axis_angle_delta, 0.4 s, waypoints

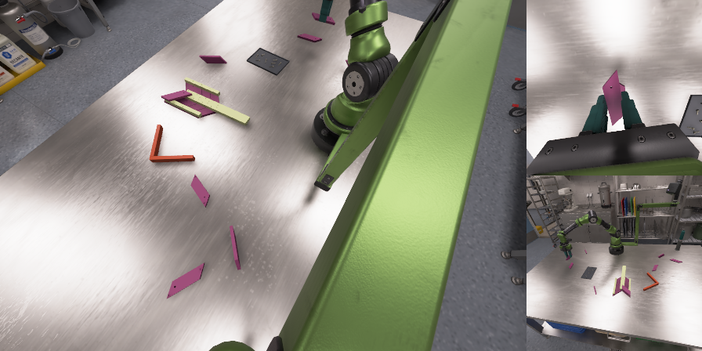R 261 -423 854, 1 -5 -100, -11 99 -6, 27. Camera 11 450 1282, 21 -34 -92, -85 -52 0

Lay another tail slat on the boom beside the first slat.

position: 10.5 12.7 1.2; rotation: -0.16 -0.02 0.99 11.3; gripper: 1.9
